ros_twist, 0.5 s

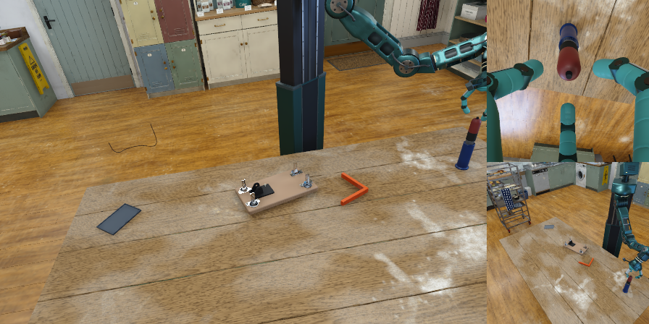R 570 192 247, 0 0 -100, -63 77 0, 60, tips 0 -38 153, 33 19 153, -33 19 152. Base. Camera 897 -1123 870, -67 48 -56, 64 76 -11

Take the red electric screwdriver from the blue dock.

twist: {linear: {x: -0.004, y: -0.004, z: -0.104}, angular: {x: 0.00, y: 0.00, z: 0.02}}
gripper: {position: 0.031}
thumb: {thumb_x: 0.000, thumb_y: 0.030, thumb_z: -0.008}
index: {index_x: -0.038, index_y: -0.020, index_z: -0.012}
middle: {middle_x: 0.035, middle_y: -0.021, middle_z: -0.012}
cmd_vel: {linear: {x: 0.000, y: 0.000}, angular: {z: 0.000}}
